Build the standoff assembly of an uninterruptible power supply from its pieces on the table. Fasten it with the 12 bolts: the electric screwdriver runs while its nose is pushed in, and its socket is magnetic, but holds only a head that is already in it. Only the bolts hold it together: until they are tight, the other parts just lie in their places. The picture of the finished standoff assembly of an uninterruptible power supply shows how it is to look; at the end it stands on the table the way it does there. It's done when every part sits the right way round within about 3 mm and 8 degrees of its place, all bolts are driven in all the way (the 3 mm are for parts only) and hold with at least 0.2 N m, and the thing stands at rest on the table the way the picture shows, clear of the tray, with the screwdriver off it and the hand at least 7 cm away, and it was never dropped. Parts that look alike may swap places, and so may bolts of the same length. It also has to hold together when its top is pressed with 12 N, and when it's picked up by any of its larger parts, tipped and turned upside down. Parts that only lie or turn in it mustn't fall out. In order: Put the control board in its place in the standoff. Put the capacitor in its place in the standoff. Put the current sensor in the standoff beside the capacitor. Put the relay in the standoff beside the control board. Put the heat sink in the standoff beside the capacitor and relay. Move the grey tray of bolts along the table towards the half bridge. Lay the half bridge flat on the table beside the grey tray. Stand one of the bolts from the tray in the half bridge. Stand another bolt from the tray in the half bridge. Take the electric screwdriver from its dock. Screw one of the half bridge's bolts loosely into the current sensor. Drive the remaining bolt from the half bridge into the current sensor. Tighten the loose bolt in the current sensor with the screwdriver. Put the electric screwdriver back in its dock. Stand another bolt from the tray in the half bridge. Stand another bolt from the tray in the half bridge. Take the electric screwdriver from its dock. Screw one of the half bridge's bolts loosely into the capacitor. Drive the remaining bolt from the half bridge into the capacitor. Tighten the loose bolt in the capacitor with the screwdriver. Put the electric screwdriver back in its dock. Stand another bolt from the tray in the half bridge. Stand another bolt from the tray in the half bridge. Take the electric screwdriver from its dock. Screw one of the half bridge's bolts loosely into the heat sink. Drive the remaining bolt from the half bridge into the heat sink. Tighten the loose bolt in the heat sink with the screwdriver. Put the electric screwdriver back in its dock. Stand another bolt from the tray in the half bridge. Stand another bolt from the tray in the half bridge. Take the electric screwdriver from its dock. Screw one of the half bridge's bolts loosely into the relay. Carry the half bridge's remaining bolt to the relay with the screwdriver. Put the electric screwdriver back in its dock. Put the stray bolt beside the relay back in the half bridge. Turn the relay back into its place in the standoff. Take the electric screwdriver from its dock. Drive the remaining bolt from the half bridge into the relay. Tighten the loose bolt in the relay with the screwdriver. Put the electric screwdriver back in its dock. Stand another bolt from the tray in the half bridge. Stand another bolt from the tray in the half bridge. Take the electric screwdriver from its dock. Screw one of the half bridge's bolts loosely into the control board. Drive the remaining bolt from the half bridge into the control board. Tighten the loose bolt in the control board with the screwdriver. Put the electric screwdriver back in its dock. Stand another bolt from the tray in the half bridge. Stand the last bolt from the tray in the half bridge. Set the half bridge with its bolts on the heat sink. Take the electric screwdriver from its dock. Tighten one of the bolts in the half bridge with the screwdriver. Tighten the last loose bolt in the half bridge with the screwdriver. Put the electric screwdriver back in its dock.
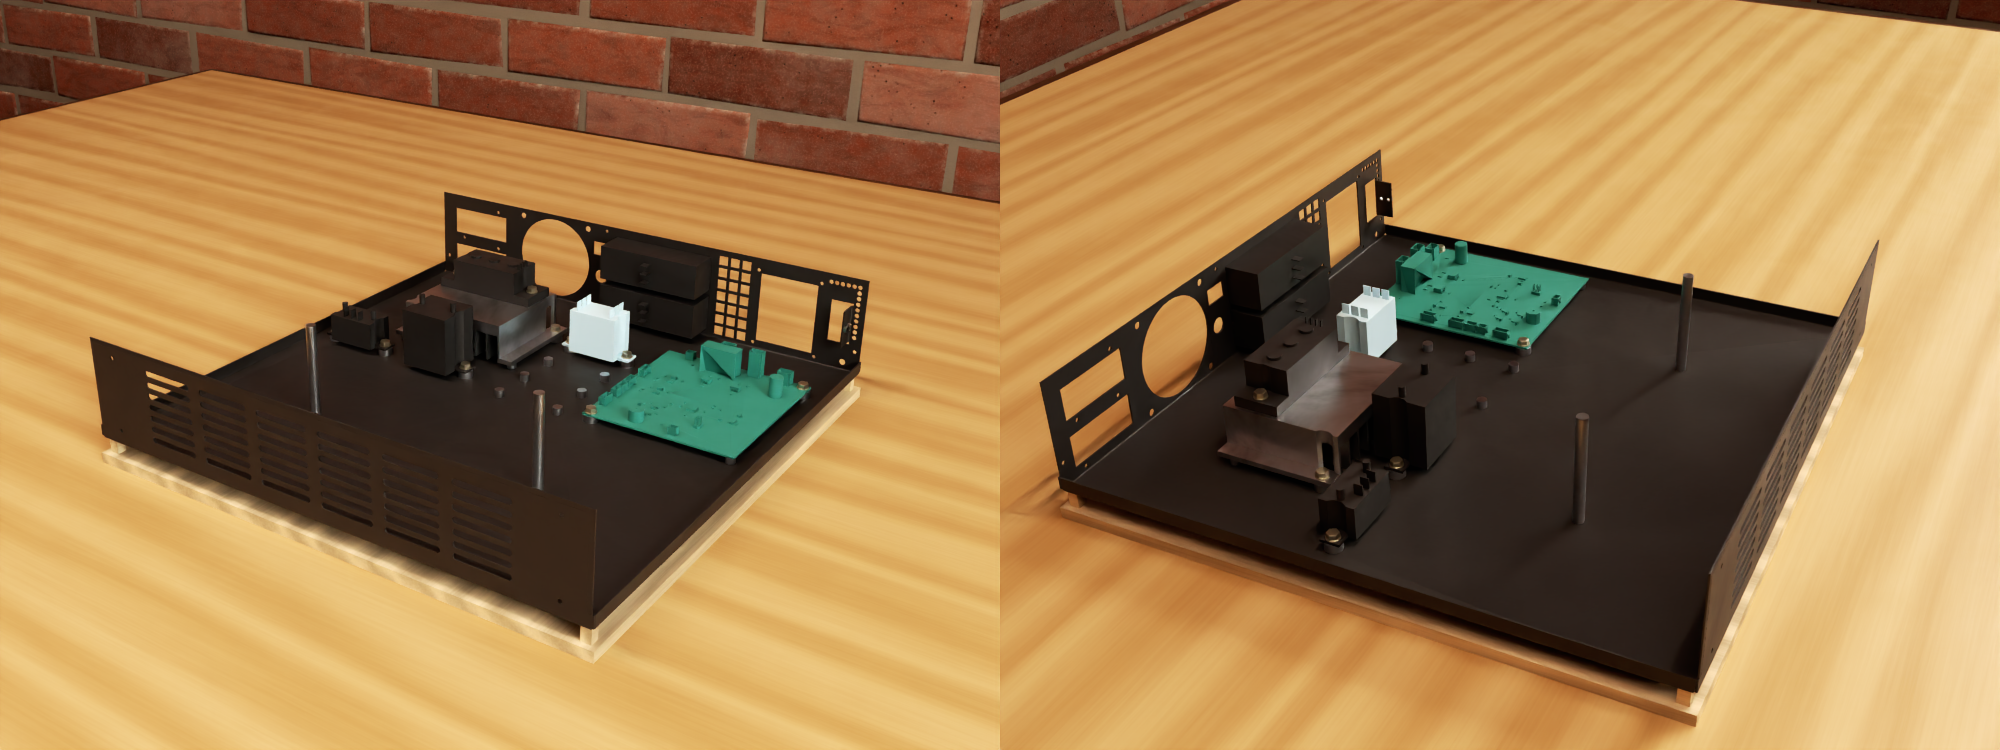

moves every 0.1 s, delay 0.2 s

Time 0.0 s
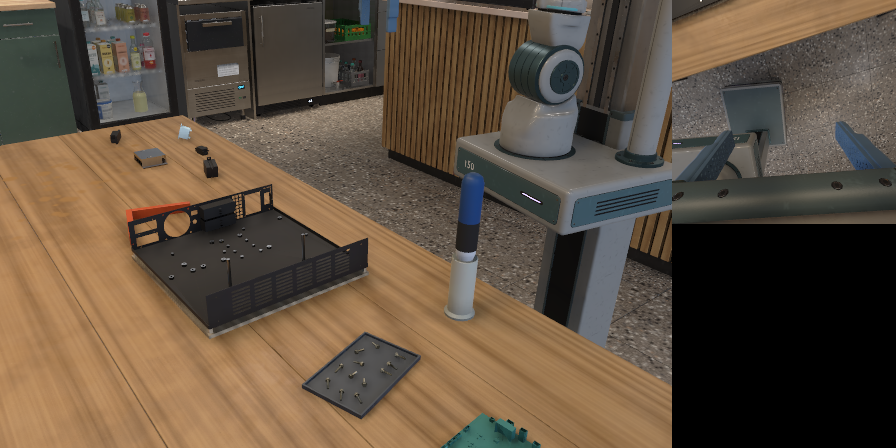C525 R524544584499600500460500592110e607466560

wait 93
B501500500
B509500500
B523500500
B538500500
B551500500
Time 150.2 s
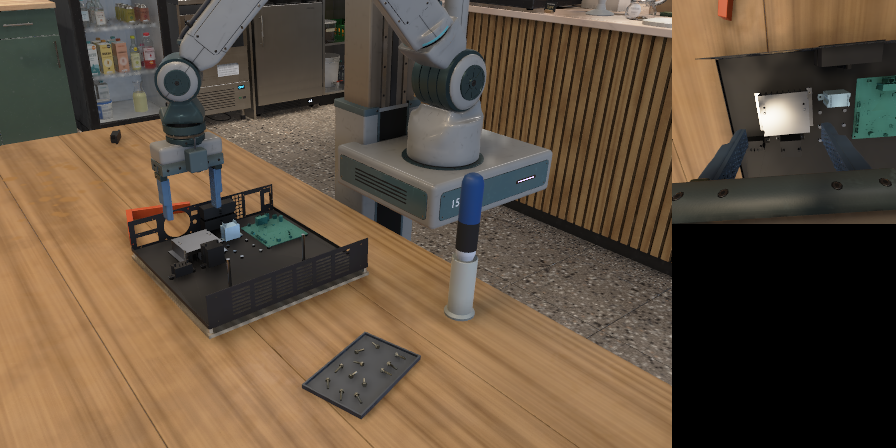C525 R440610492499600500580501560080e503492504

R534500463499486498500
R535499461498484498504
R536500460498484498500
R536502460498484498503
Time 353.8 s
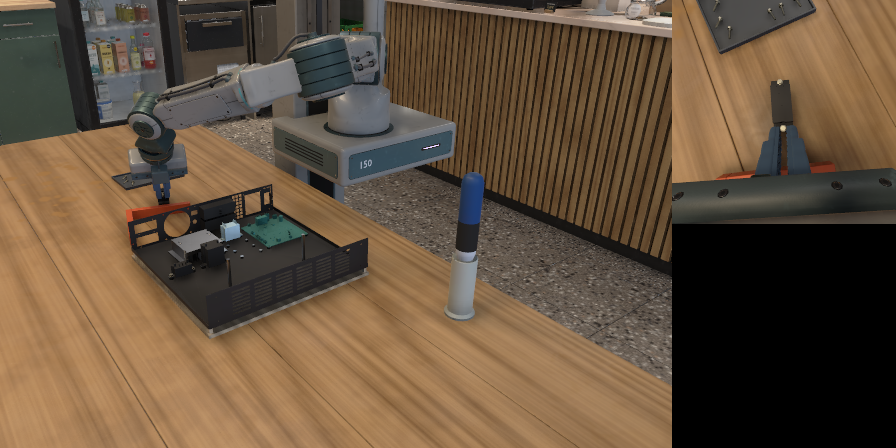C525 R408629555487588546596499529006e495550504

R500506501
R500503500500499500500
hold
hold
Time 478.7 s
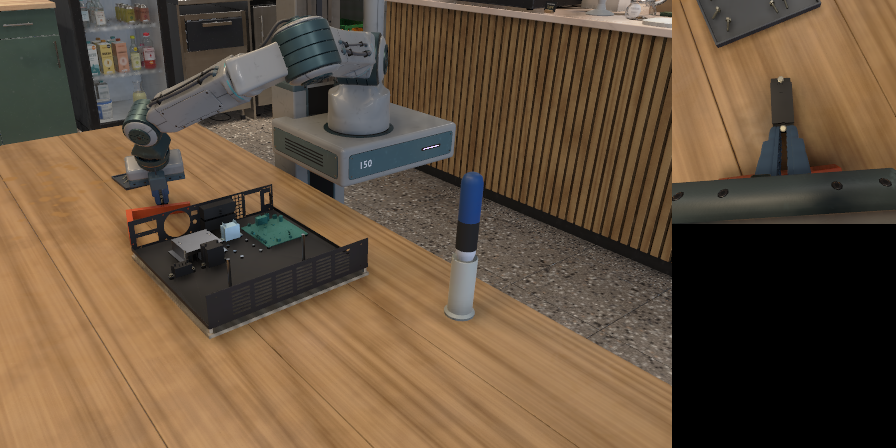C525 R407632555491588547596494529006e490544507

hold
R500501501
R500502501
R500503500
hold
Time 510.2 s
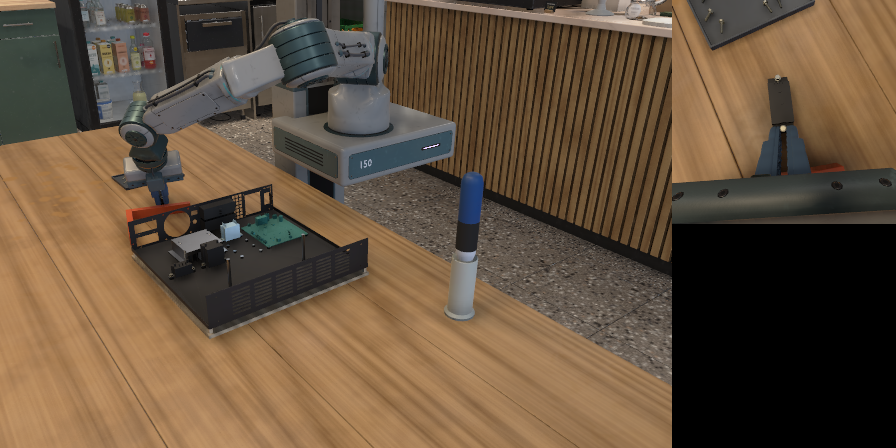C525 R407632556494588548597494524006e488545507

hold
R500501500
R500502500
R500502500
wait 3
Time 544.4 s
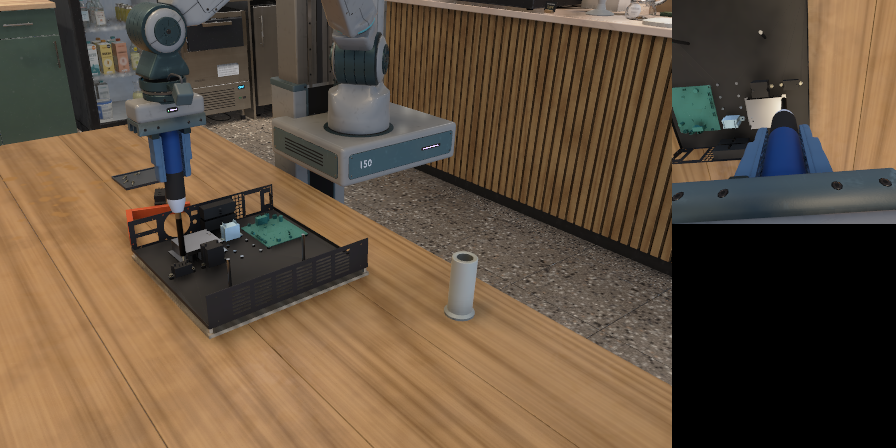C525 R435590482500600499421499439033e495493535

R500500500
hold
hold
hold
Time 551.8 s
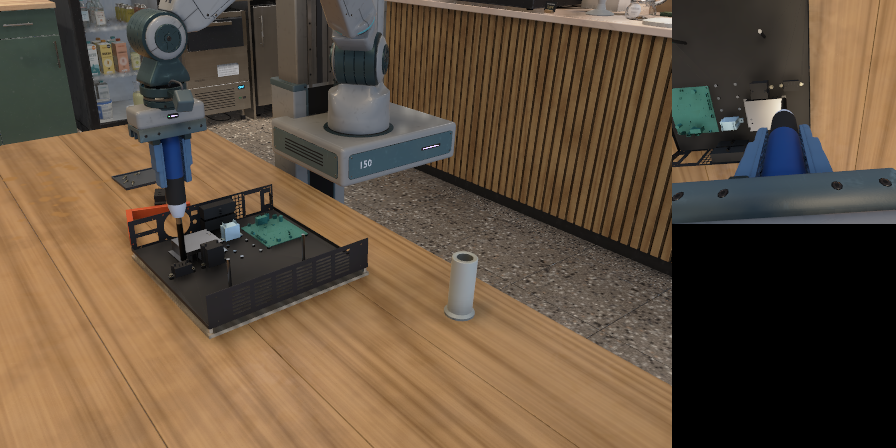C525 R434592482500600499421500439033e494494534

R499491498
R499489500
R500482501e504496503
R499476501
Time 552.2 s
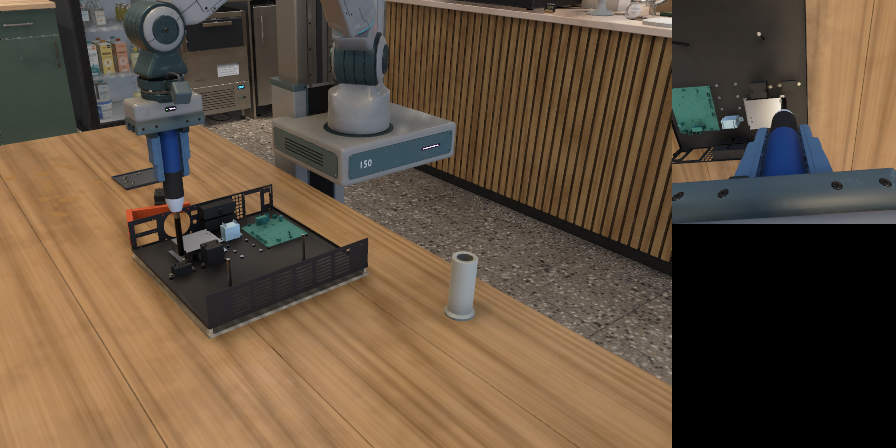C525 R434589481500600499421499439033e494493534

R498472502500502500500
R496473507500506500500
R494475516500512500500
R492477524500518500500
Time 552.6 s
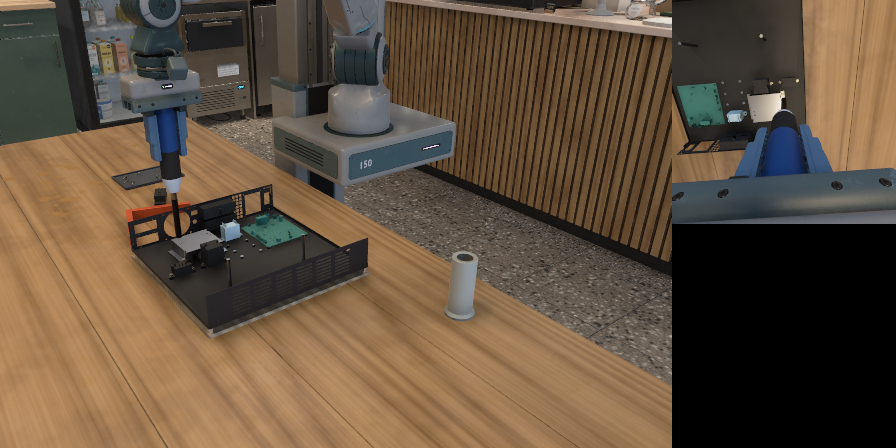C525 R433579482500600499419500441033e496491537

R489482531500524500500
R487487535500527500500
R487490538500529500500
R488491540500530500500
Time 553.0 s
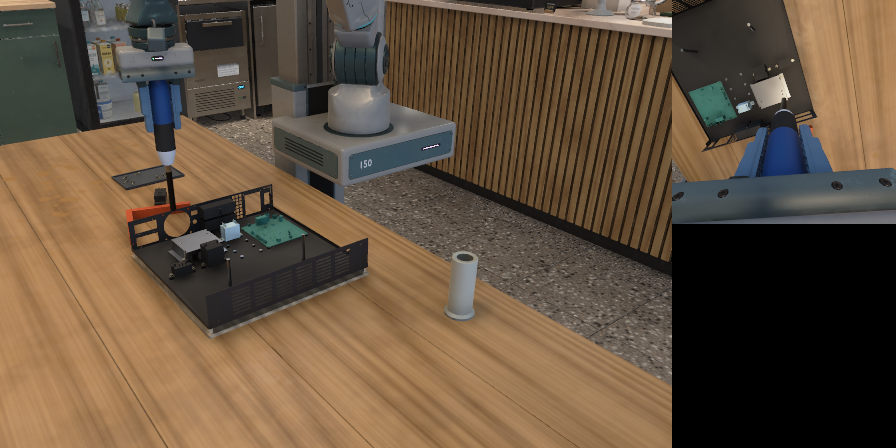C525 R430571492500600499406499465033e497486542

R487494540500530500500
R487497538500530500500e502495507
R487499537501530500500
R488499537501530500500
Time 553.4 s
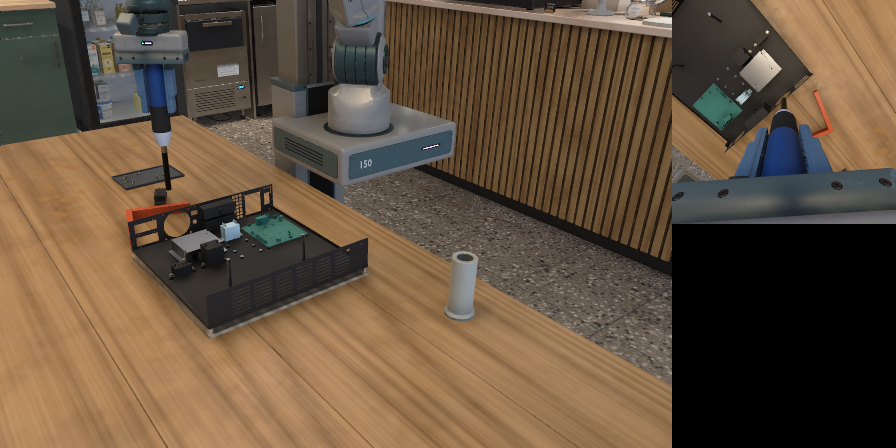C525 R425569506499600499400499501033e498482548

R486498538500530500500
R485498539500530500500
R486499538500530500500
R486500537500530500500
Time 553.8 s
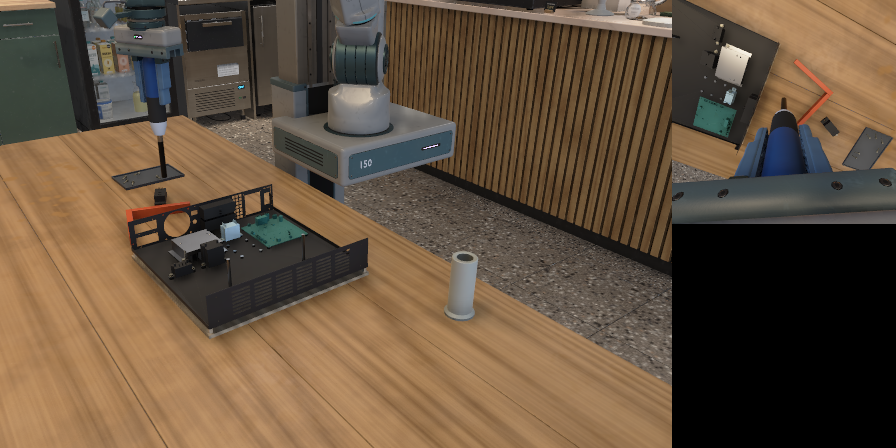C525 R419569524499600499412500548033e498480551

R486501538500530500500
R486502538500530500500
R487507537501530500500
R486513537501530500500e487509491
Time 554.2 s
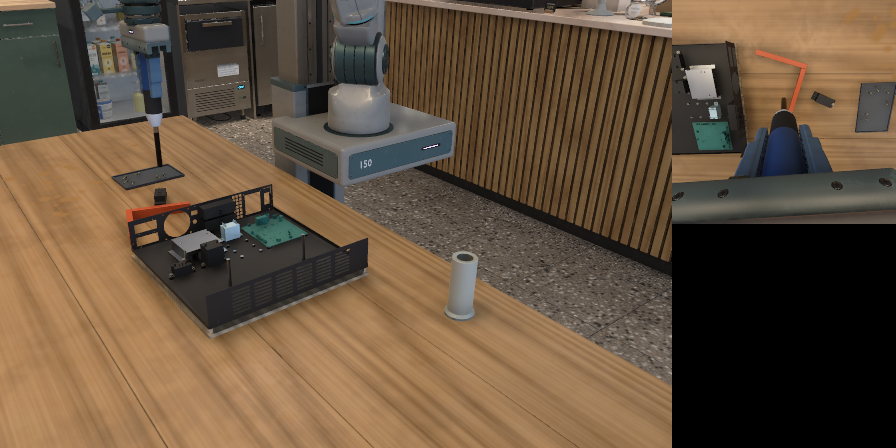C525 R413569540499600499440500580033e496480552

R486522537500530500500
R486528537500530500500
R487531535500527500500
R489530529500523500500
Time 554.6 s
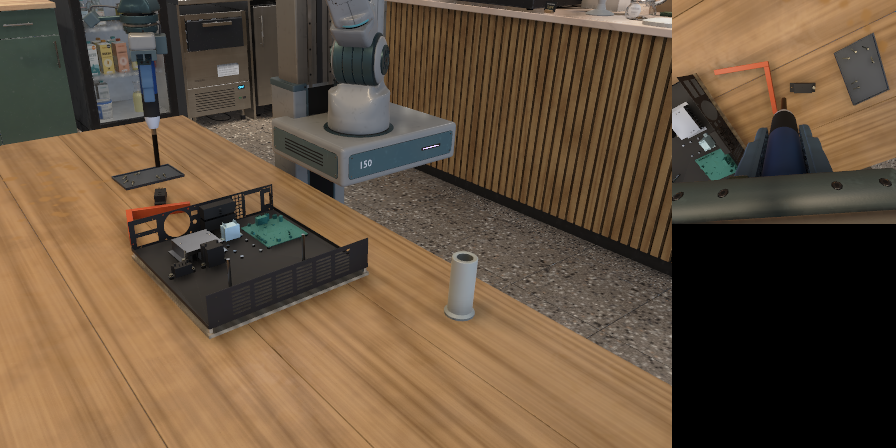C525 R408575553499600500474500596033e490483550

R494524518500515500500
R498516508
R500507501
hold
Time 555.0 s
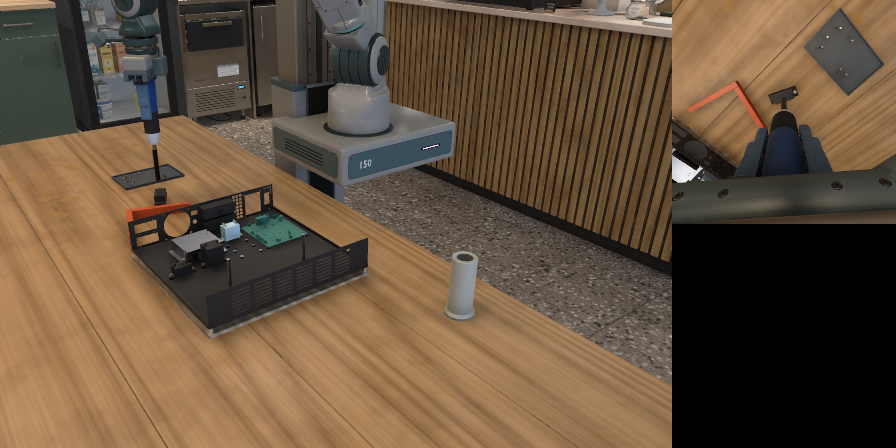C525 R404588565499600500507500600033e481489547

hold
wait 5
R501500502
R502501505
R503503511
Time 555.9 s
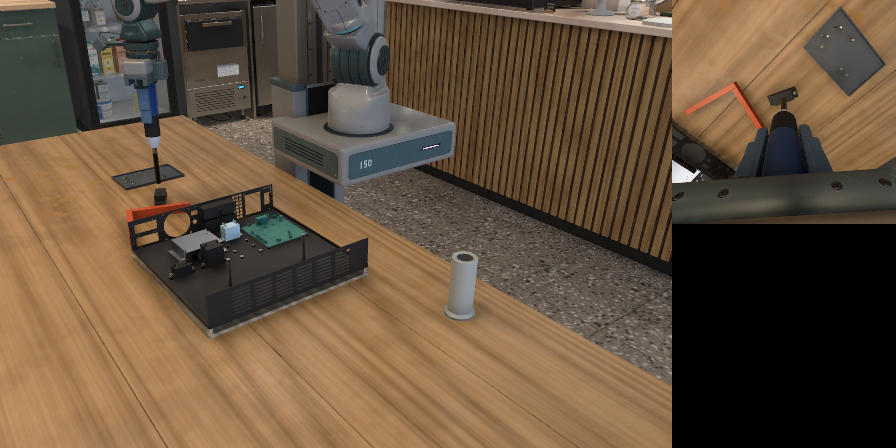C525 R404589565499600500507500600033e480490546

R504504515
R503506515
R502507511
R501508506e496504497
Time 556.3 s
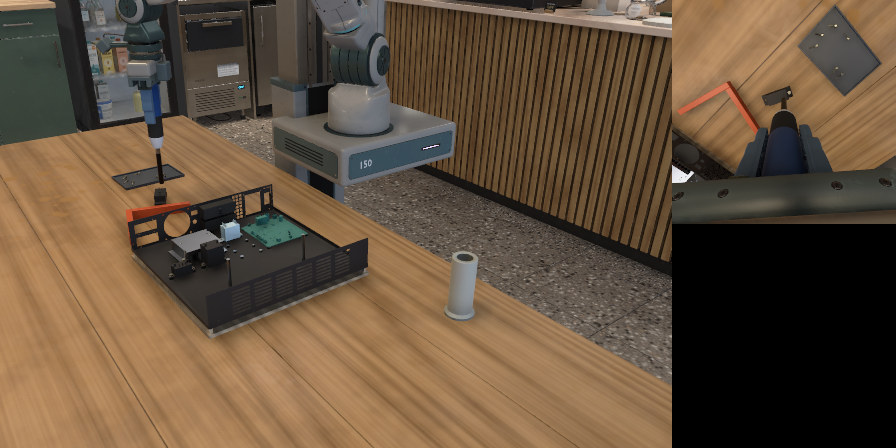C525 R405590569499600500507500600033e479489547

R500506502
R500505500
R500505500
R499503500
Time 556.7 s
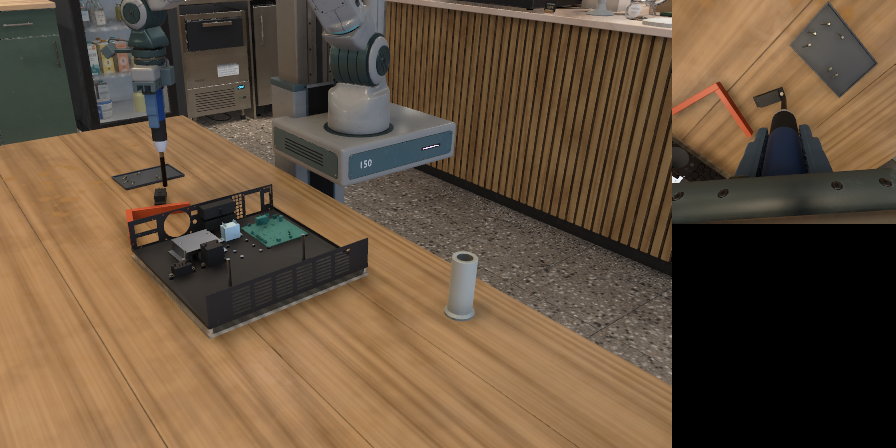C525 R405594572499600500507500600033e478490547

R497501500
R497499499
R497499499
R498497500
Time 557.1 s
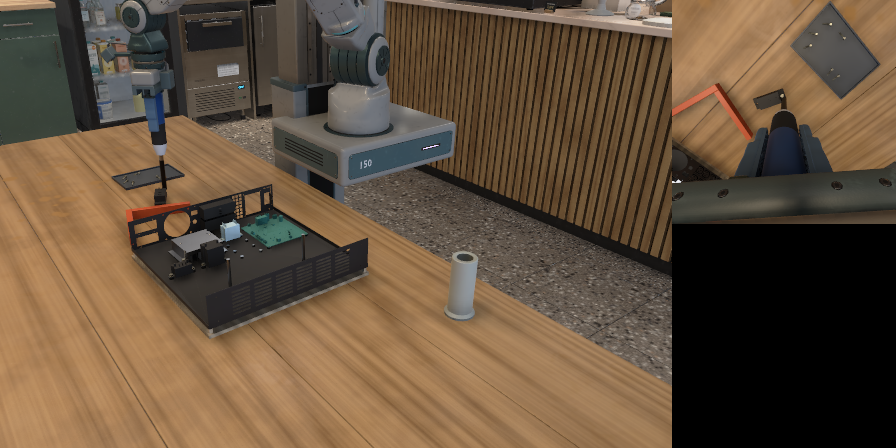C525 R405595571499600500507500600033e476491547

R499495500
R498496500
R496498499
R496501499
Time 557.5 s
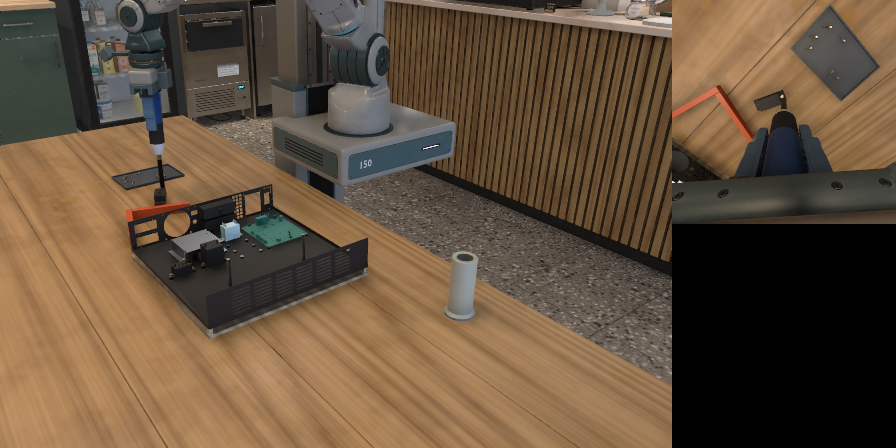C525 R404595571499600500507500600033e476491547

R498502499
R499502500
R498502500
R498501500
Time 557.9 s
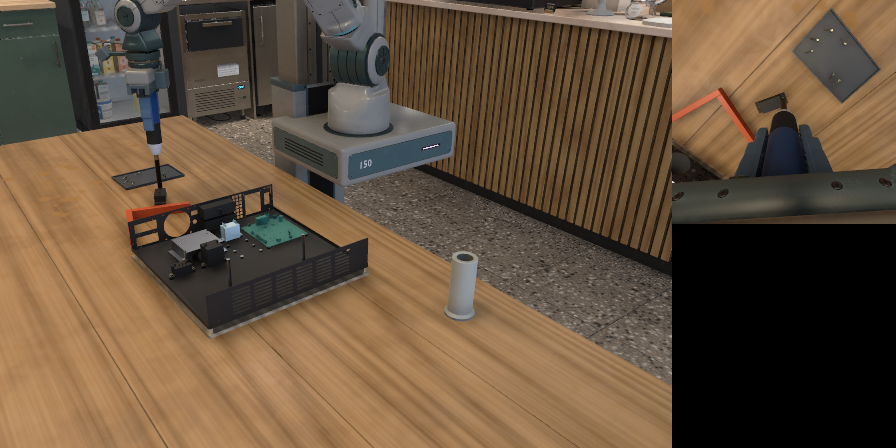C525 R402595571499600500507500600033e475492546

hold
hold
hold
hold
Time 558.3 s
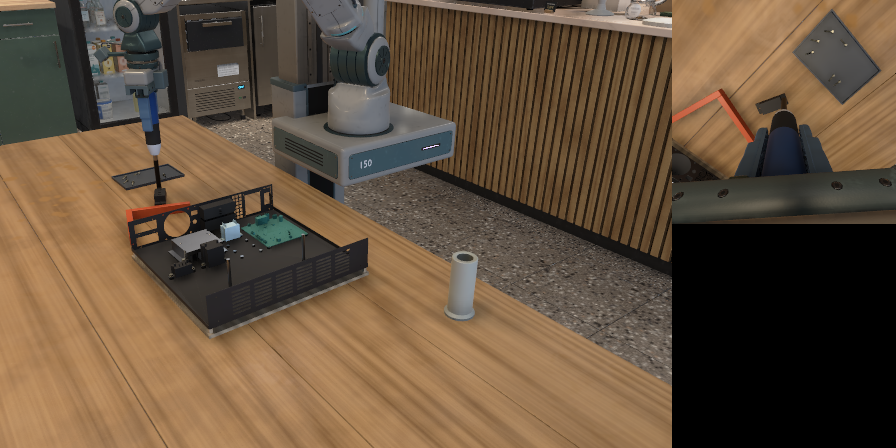C525 R402595571500600500507500600033e474493546

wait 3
R500500500
R501498500500499500500
R502498500500494500500
R502498500500487500500
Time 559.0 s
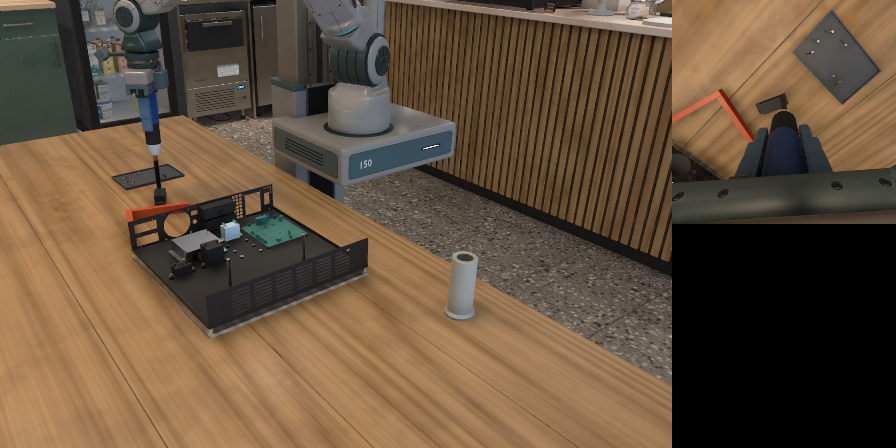C525 R402595571499600500507500600033e474493546

R501499501500486500500
R500500500500491500500
R499501500
R498501500
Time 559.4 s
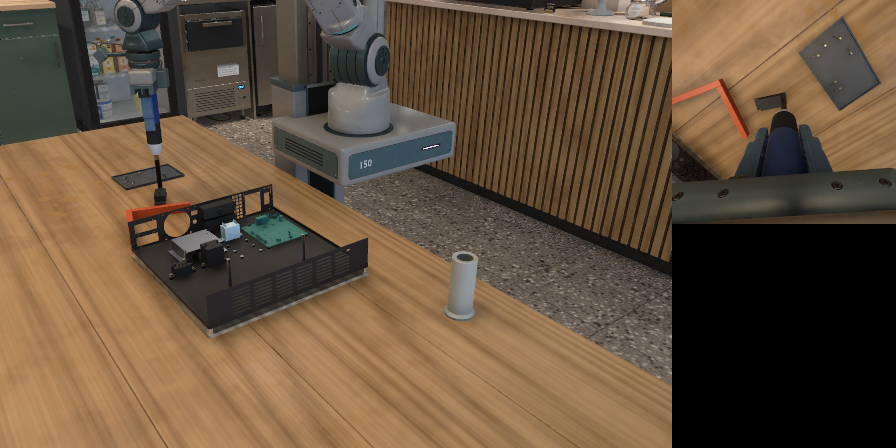C525 R402595571499600500491500600033e475491548

hold
R499499500
hold
hold
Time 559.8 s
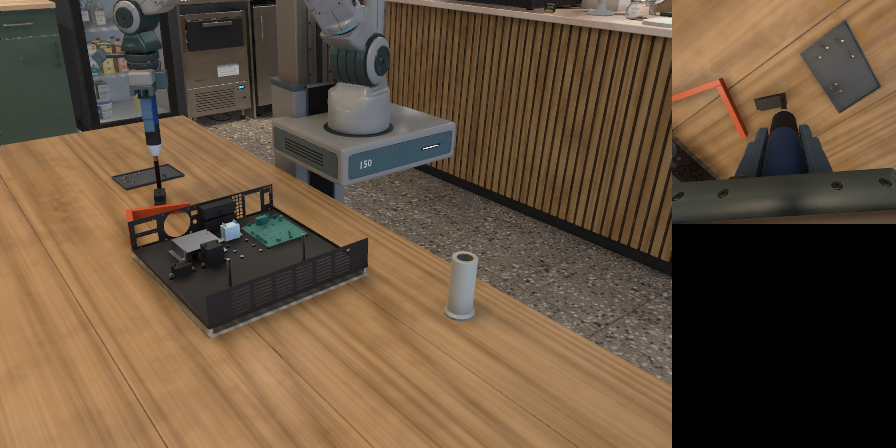C525 R402595571500600500490500600033e474491548

R500499500500500501500
hold
hold
hold
hold
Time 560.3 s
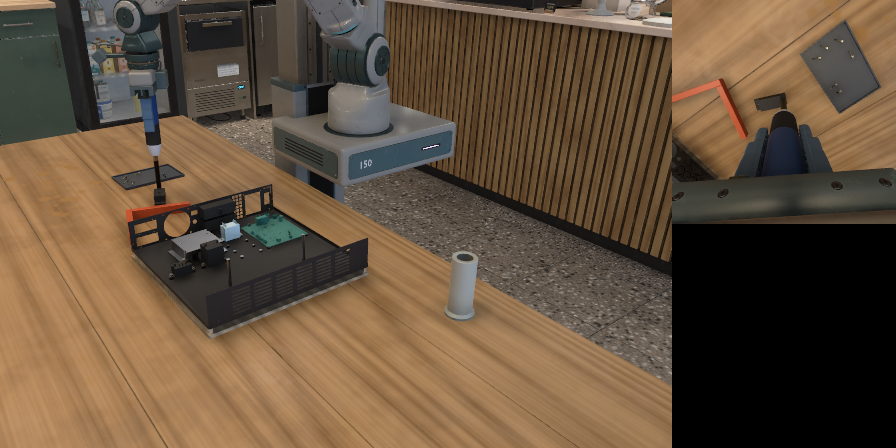C525 R402595571499600500490500600033e474491548

hold
hold
R500498500
R499496501
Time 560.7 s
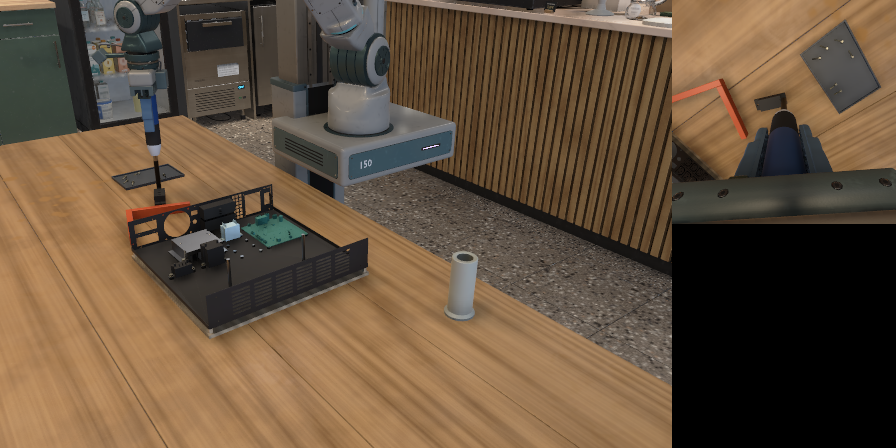C525 R402595571499600500490500600033e474491548

R499491501
R500486500
R504479494500495500500
R510473485500487500500
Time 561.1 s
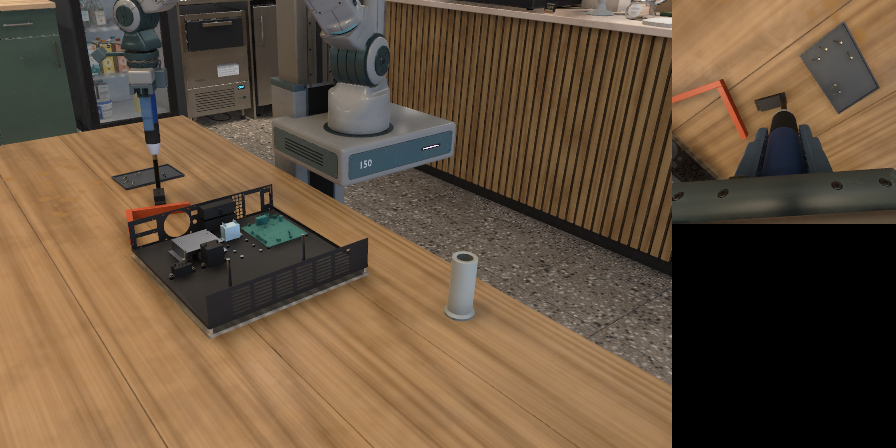C525 R402594571499600500490500600033e475491549

R516469476500478500500
R519468471500472500500e531481510
R521472467500469500500
R522479466500468500500
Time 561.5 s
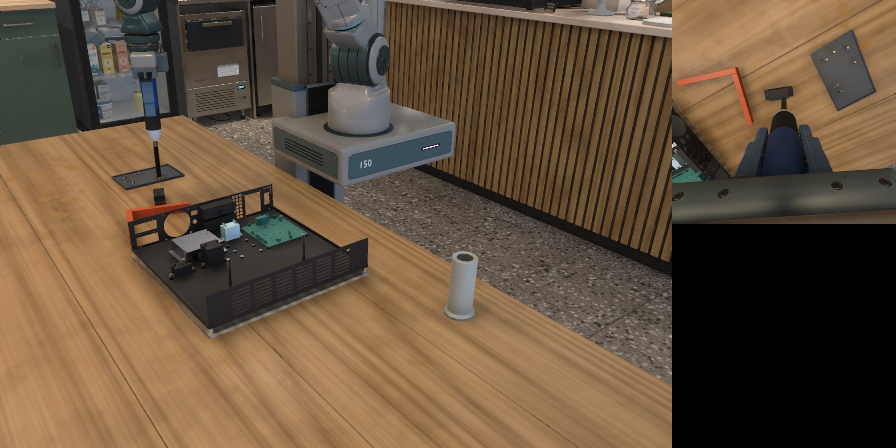C525 R404586567499600500478500598033e483485552

R523486465500468500500
R523493465500469499500
R522497464500469499500
R522499465500468500500
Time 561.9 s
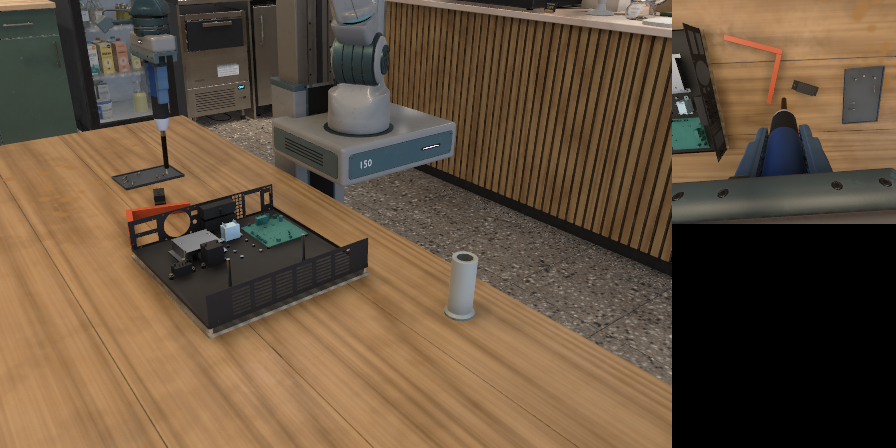C525 R413575552499600500435499576033e494479557

R522498466499468500500
R522498465499469500500
R522498464500469500500
R523498465500468500500
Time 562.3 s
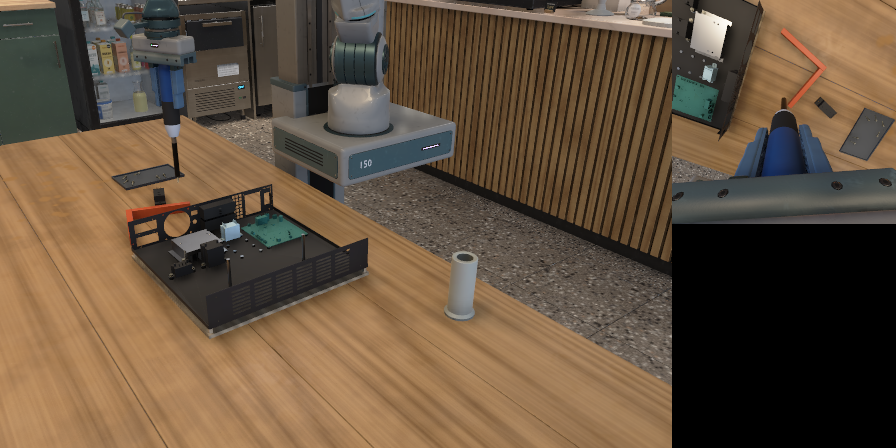C525 R422575537499600499408499539033e499476559

R523498466500468500500
R521499467500469500500
R521499466500469500500
R522499466500469500500
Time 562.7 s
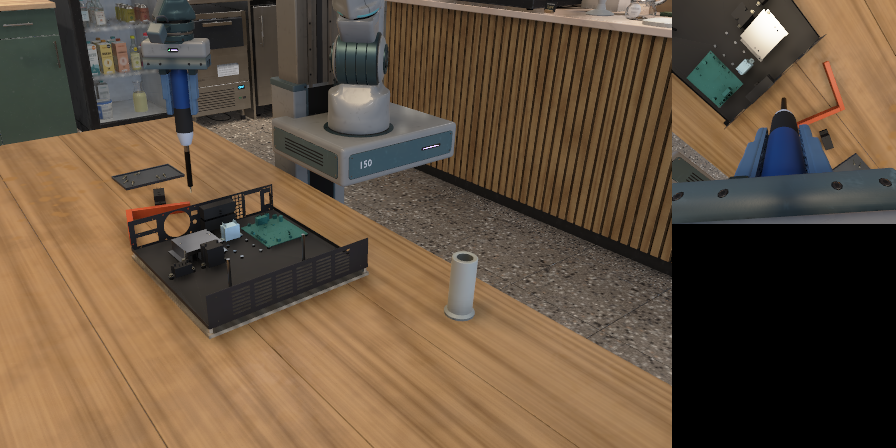C525 R432574523499600499400499495033e502476560

R521501469500471500500
R517505474499475499500
R511510482499482499500
R505515491500491500500
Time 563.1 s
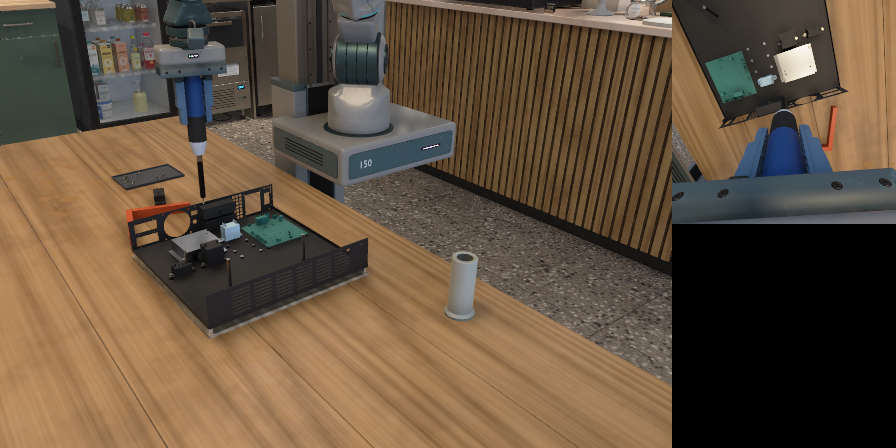C525 R440575509499600500411499454033e503476557

R502516497500497501500
R501514499500499500500e500505490
R500508500
R500503500
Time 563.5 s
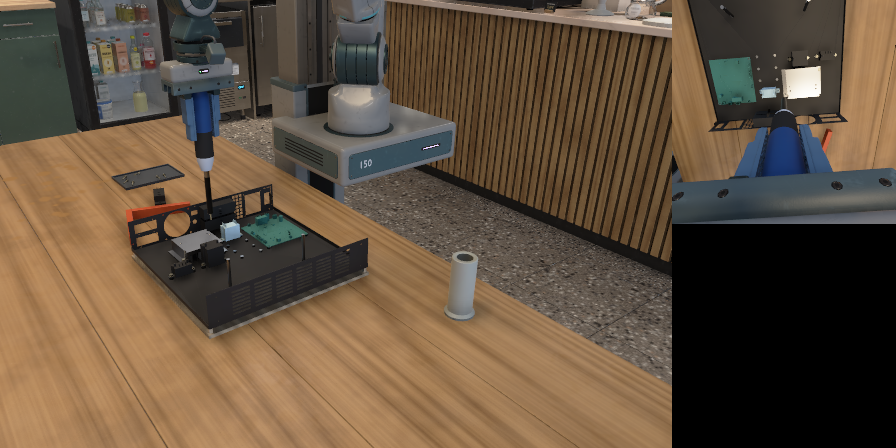C525 R443580504500600499420499439033e502478554

hold
hold
hold
hold
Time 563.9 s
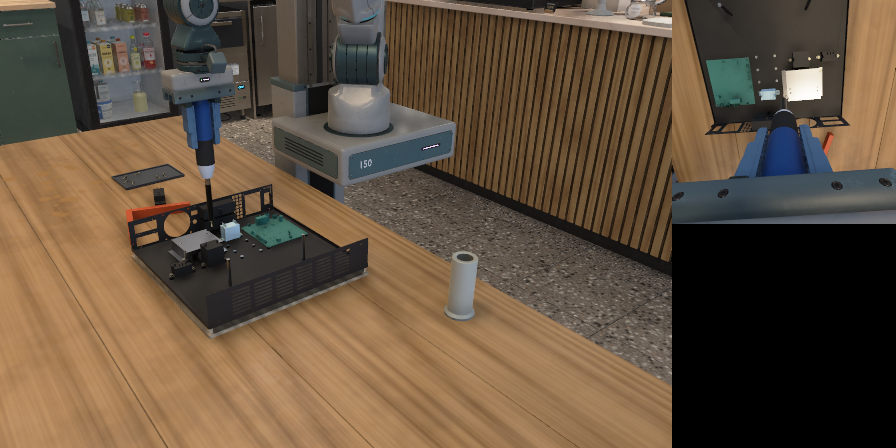C525 R443583504500600499421499439033e503479552

hold
hold
hold
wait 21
R500501500
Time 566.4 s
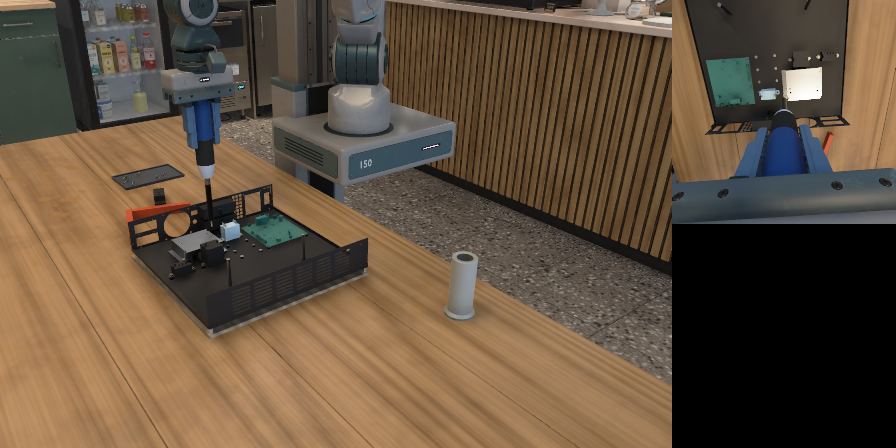C525 R443583504500600499421499439033e503479552

R499505500
R498509500
R498511500
R499510500
R499509499
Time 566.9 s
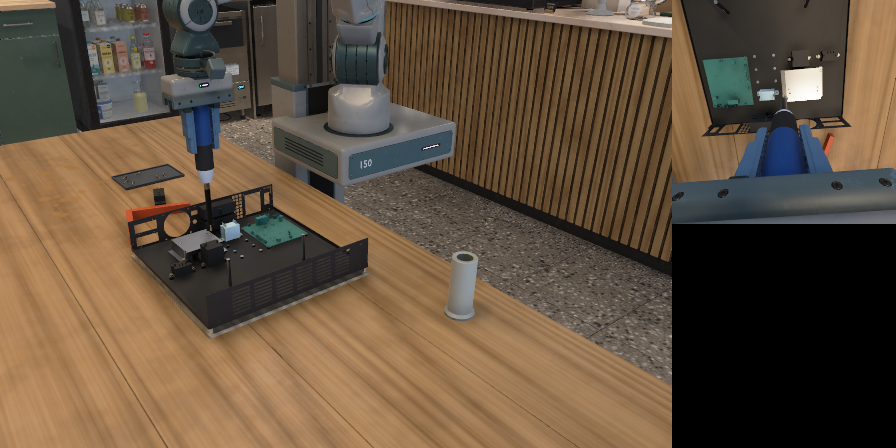C525 R443586503500600499421499439033e502480551

R499506499
R500504500
R501502501
R500501501
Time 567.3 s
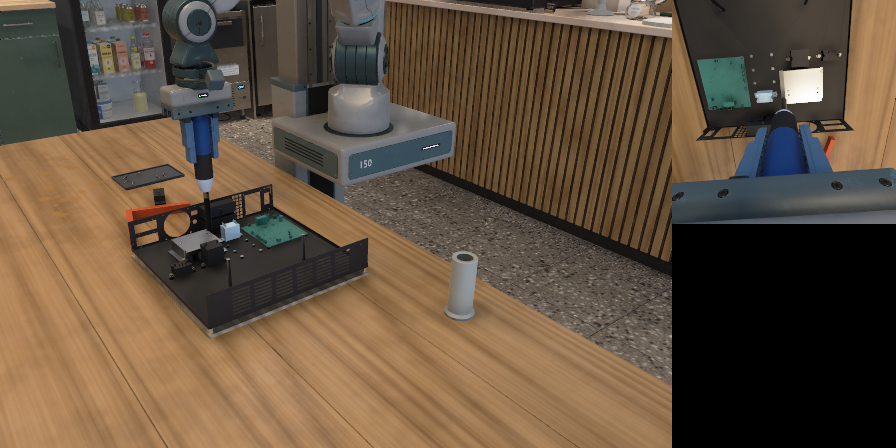C525 R442589503500600499421499439033e501481548

hold
hold
hold
hold
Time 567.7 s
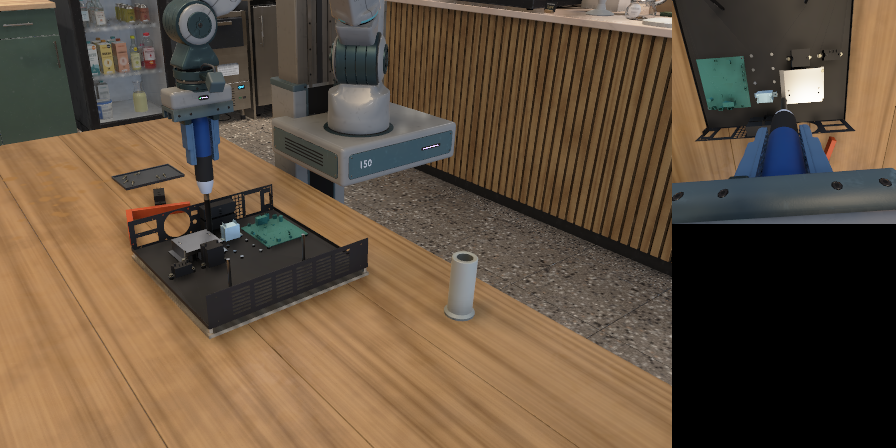C525 R442590503500600499421499439033e500482548

R500499500
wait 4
R500500500
hold
R501499500
R502499500
R501500501
hold
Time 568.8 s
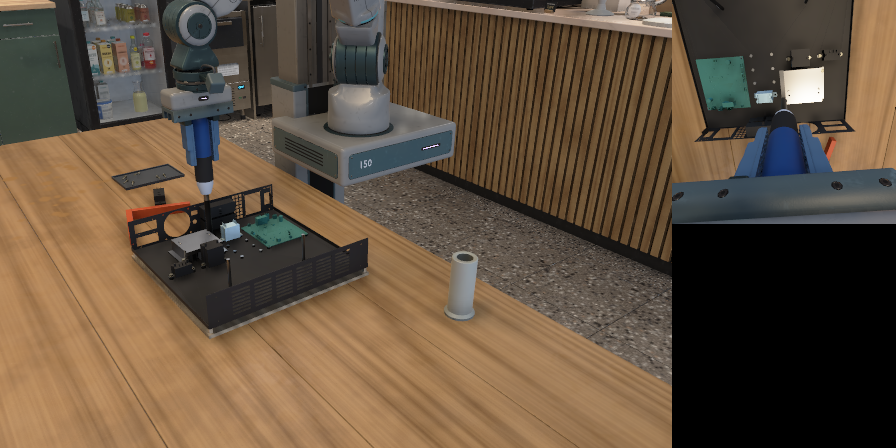C525 R442591503500600499421500439033e500482548

hold
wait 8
R501500499
R501501499
R501501499
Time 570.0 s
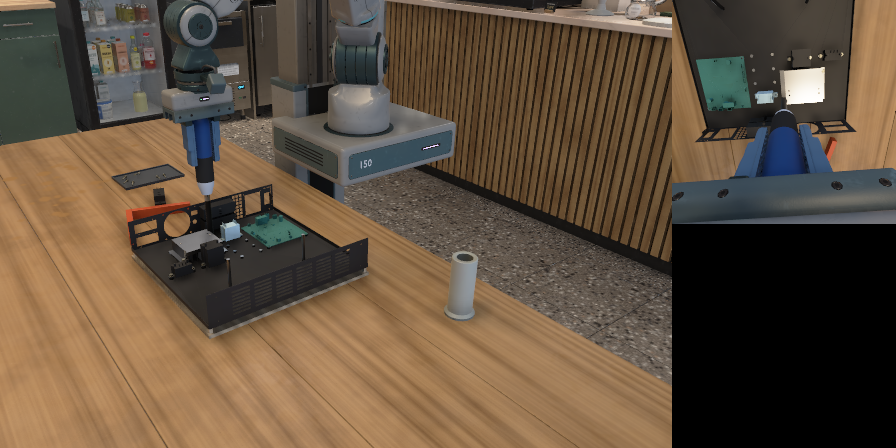C525 R443591503500600499421499439033e500482548

R500501500
R500501501
R500501501
hold
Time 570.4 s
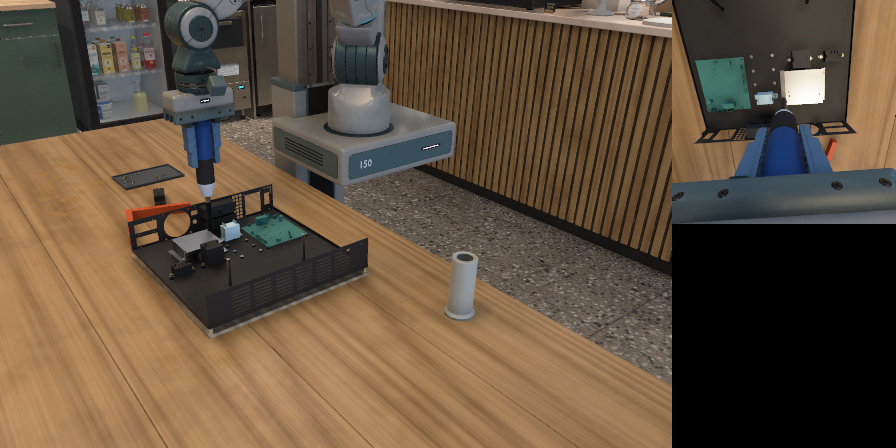C525 R443592503500600499421499439033e500482547

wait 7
R500500500
R500499500
R500498500
R500497500
hold
hold
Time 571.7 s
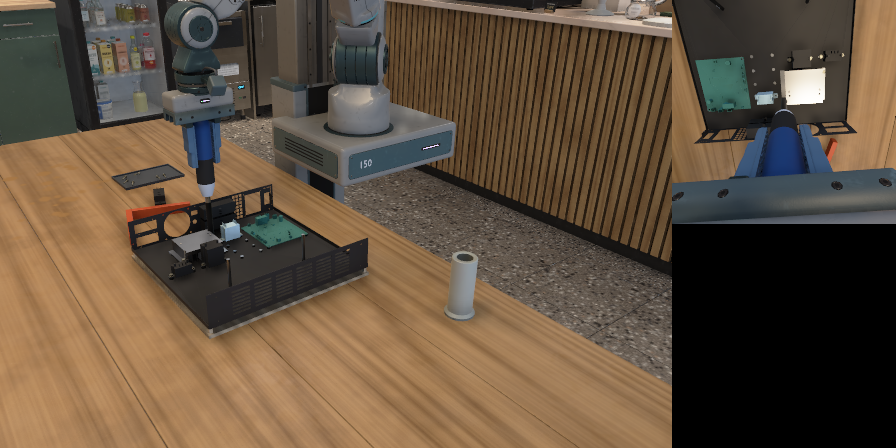C525 R443592503500600499421499439033e500482547

R500500500
R500501500
R500501501
R500501501
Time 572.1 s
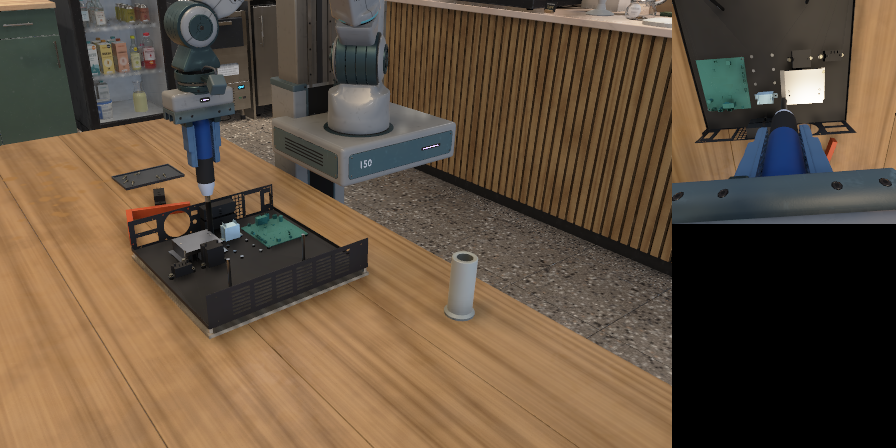C525 R443591503500600499421499439033e500482548

hold
R500500500
hold
hold
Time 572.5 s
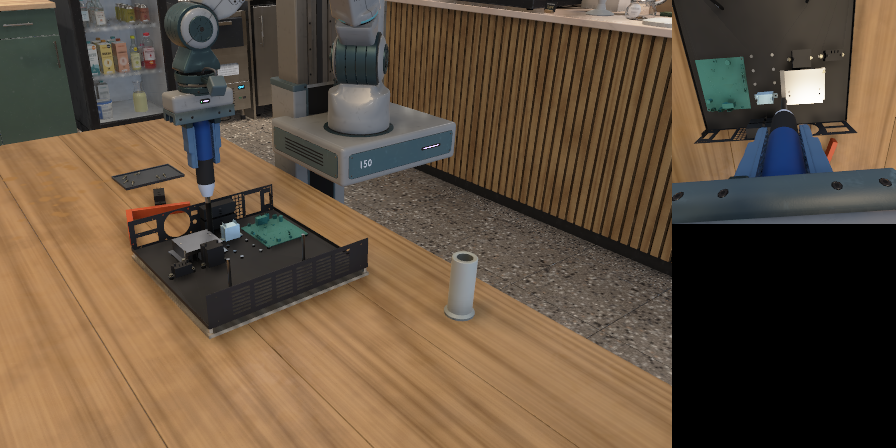C525 R443592503500600499421499439033e500482547

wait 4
R500501500
R500502500
R500503500
R500504500
R500504500
R500504500
hold
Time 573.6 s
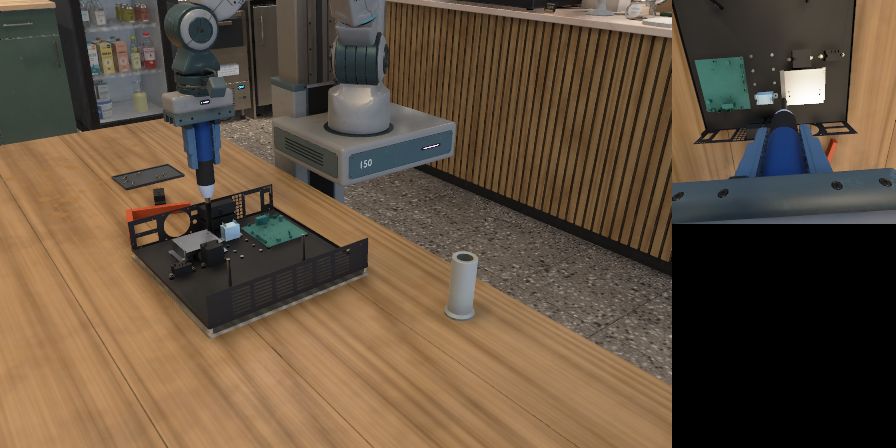C525 R443592503500600499421499439033e500482547

hold
R500503500
hold
hold
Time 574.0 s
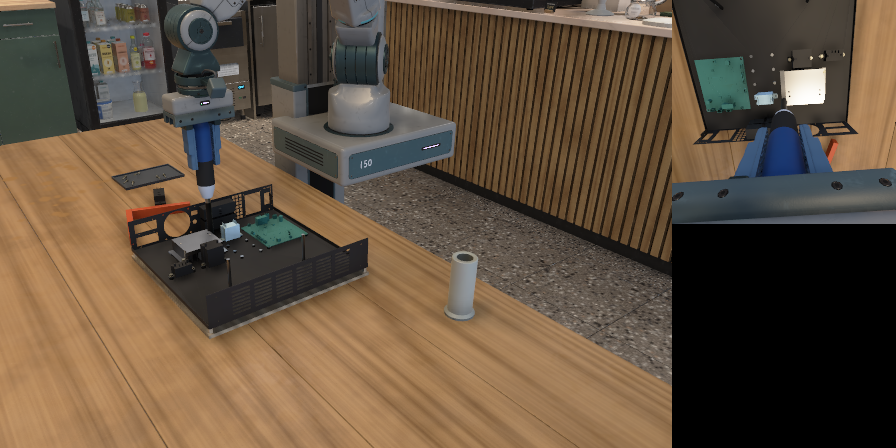C525 R443593503500600499421500439033e500482547

R500503501
hold
R500504500
hold
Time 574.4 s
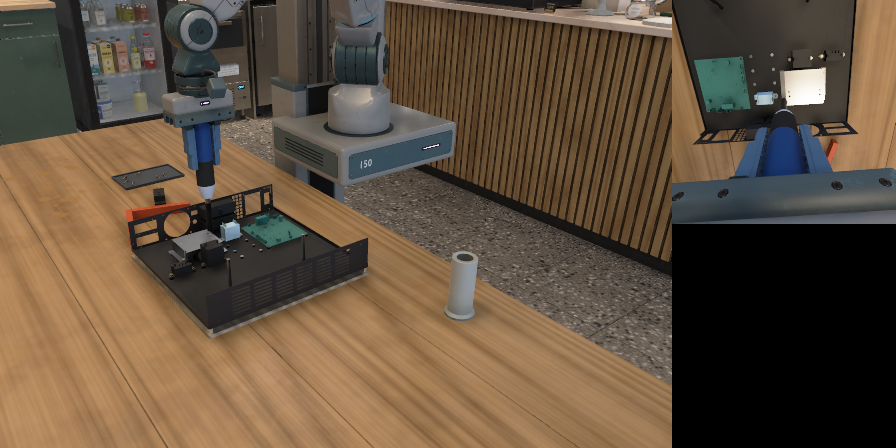C525 R443593503500600499421499439033e500482547

hold
hold
hold
R501504500
